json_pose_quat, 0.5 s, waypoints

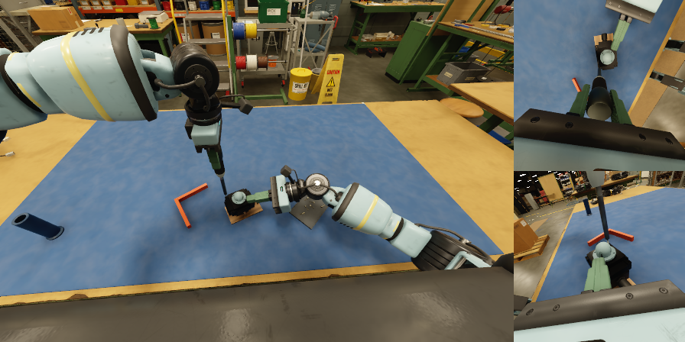R 463 -7 859, 5 95 -30, 100 -5 0, 0. L 492 77 1025, 0 0 -100, -100 -1 0, 35. Base. Head -4 50. Camera 172 -5 1346, 64 -5 -77, -7 -100 0
{"right": {"position": [0.463, -0.007, 0.859], "rotation": [0.409, -0.583, -0.556, -0.429], "gripper": 0.000}, "left": {"position": [0.492, 0.077, 1.025], "rotation": [0.001, -0.709, 0.705, 0.001], "gripper": 0.035}, "base": [0.000, 0.000, 0.000], "head": [-0.071, 0.872]}

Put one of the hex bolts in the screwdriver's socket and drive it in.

{"right": {"position": [0.462, -0.007, 0.853], "rotation": [0.407, -0.586, -0.558, -0.424]}, "left": {"position": [0.492, 0.077, 1.022], "rotation": [0.002, -0.710, 0.704, 0.001], "gripper": 0.000}}
